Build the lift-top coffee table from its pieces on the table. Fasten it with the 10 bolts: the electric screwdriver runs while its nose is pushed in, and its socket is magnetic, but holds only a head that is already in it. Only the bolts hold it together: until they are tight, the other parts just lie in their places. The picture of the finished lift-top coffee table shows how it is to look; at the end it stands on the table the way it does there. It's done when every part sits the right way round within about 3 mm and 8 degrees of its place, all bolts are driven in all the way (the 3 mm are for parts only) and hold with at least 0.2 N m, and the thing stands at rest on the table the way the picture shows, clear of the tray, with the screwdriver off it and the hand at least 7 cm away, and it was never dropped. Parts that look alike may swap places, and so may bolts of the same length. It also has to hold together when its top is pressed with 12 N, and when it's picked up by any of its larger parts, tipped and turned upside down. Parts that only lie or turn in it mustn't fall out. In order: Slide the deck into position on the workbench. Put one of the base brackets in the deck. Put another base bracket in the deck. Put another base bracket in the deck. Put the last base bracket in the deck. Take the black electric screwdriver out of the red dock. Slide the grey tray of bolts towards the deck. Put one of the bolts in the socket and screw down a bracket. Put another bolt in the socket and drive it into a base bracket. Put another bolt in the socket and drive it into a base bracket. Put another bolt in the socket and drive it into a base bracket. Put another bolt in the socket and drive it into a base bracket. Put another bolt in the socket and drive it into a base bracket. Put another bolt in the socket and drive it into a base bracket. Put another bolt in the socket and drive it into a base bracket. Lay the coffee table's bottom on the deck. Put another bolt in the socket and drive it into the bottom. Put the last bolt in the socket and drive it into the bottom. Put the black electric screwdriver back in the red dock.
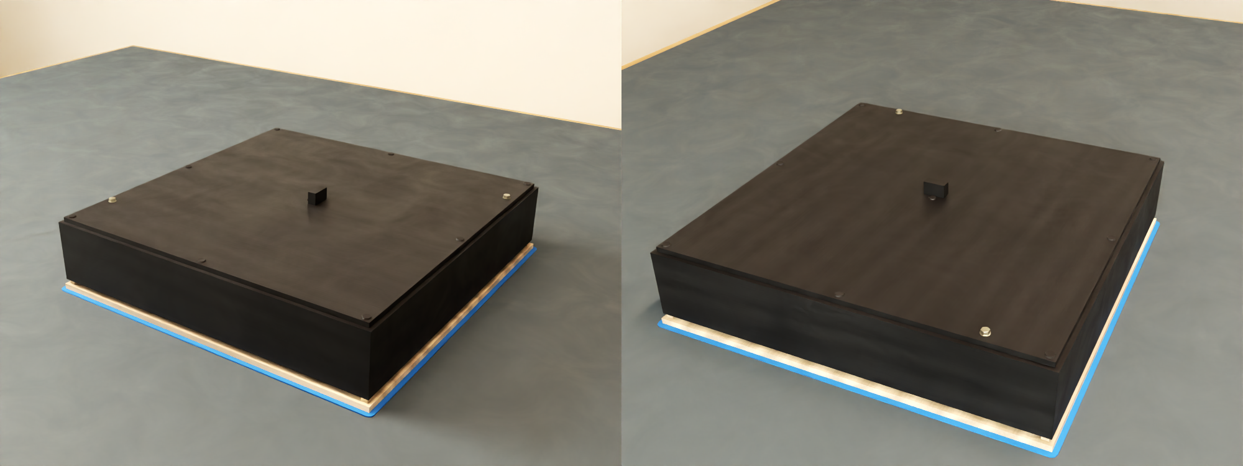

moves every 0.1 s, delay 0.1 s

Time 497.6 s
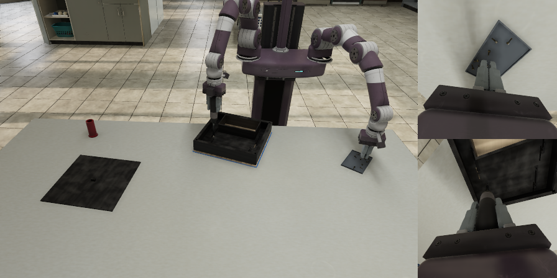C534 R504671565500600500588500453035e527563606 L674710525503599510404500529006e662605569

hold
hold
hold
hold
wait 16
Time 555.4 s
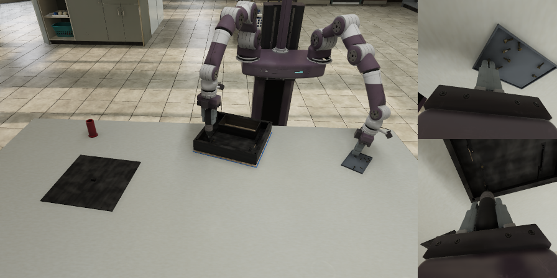C534 R499679550500600500589500454035e523577597 L673719541484598506464500407002e667612583

R500502501 L500494501
R500503501 L500490501
R500503501 L500485501
R500503501 L500481501
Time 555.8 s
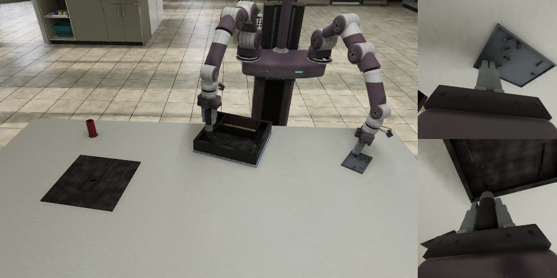C534 R499679550500600500589500454035e523577597 L673717541484598506464500407002e667610584

L500479500
L499481501
R500503501 L499486501
hold
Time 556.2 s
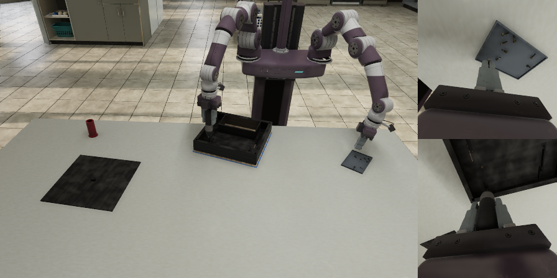C534 R499679550500600500589500454035e523578597 L673709541484599506464500407002e666603585

L500497500
hold
hold
hold
